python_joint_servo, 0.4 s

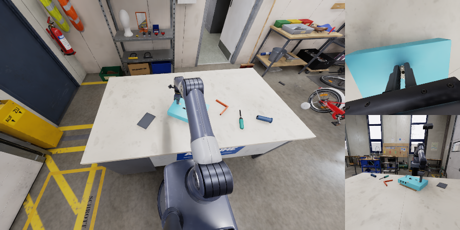R joints -2 79 38 0 63 116, 700 25 81, 0 0 -100, 92 -40 0, 12. Torso joints 586. Base. Head -6 54. Camera 15 146 842, 58 -6 -81, -10 -99 0
arm.servo_j([-0.041, 1.373, 0.661, -0.007, 1.103, 2.026])
arm.gripper.move(0.012)
torso.move(0.586)
base.move(0.000, 0.000, 0.000)
head.move(-0.103, 0.941)

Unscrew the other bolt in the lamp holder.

arm.servo_j([-0.037, 1.372, 0.663, 0.002, 1.102, 2.018])
arm.gripper.move(0.000)
